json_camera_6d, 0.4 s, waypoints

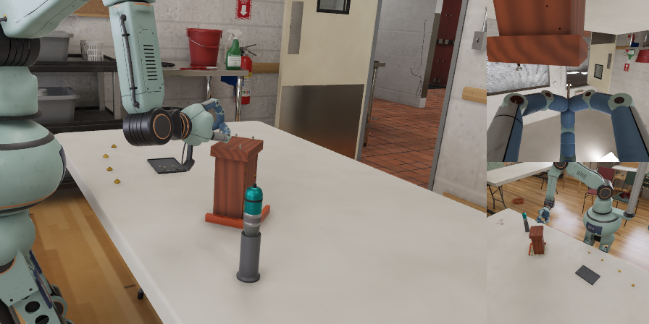R -51 -93 1129, 54 -10 84, -67 -66 35, 0, tips 0 -8 132, 7 4 132, -7 4 132. Base. Camera 494, 6 -95 -29
{"arm": {"position": [-0.051, -0.093, 1.129], "rotation": [-0.512, 0.748, 0.421, -0.667, -0.656, 0.354], "gripper": 0.000, "thumb": [0.000, -0.008, 0.132], "index": [0.007, 0.004, 0.132], "middle": [-0.007, 0.004, 0.132]}, "base": [0.000, 0.000, 0.000]}

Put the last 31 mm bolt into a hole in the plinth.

{"arm": {"position": [-0.044, -0.079, 1.120], "rotation": [-0.495, 0.726, 0.477, -0.637, -0.677, 0.369], "gripper": 0.000, "thumb": [0.000, -0.004, 0.130], "index": [0.001, 0.000, 0.127], "middle": [-0.002, 0.001, 0.129]}, "base": [0.000, 0.000, 0.000]}
